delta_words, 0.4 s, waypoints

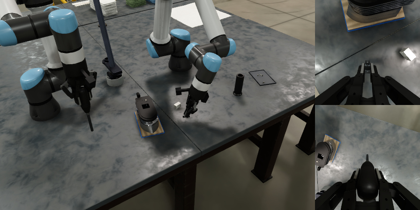R -292 548 760, -1 100 0, -71 -1 -70, 35. L 99 800 952, -34 94 -1, -2 1 100, 12. Camera 865, -3 62 78, 100 5 0

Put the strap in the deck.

R up 1 tipaway 0 close 35 L left 129 up 59 away 56 ccw 8 close 11
